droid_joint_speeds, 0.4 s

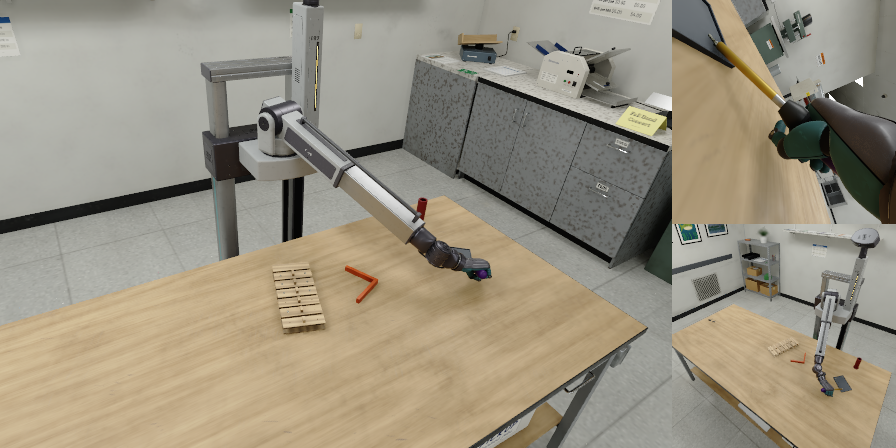R joints -20 70 310 75 -37 -117, 845 415 777, 48 29 -83, 12 91 39, 0, tips 36 66 101, 20 31 73, 5 29 74, -8 26 68, -20 28 67. Torso joints 675. Base. Camera 1591 -749 1815, -69 47 -55, 53 85 6

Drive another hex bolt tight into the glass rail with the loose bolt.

[-0.02, -0.01, -0.008, 0.01, 0.02, 0.00, 1.00, -0.001, 0.000, 0.003, 0.000, 0.000, 0.000, 0.000, 0.000, 0.000, 0.000, 0.002, 0.001, 0.000, 0.000, 0.000, 0.000, 0.000, 0.000, 0.000]
